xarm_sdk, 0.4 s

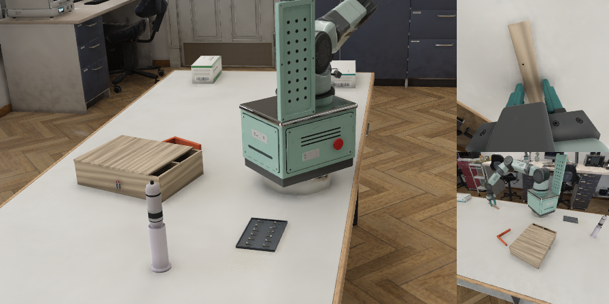R 415 -414 16, 0 0 -100, 96 29 0, 41. Camera -1368 1002 772, 81 -46 -37, -51 -86 -5
arm.set_servo_cartesian([415.5, -414.3, 15.9, -180.0, 0.1, 106.7])
arm.set_gripper_position(368)

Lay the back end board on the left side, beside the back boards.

arm.set_servo_cartesian([415.4, -414.6, 15.8, -180.0, 0.2, 106.7])
arm.set_gripper_position(214)
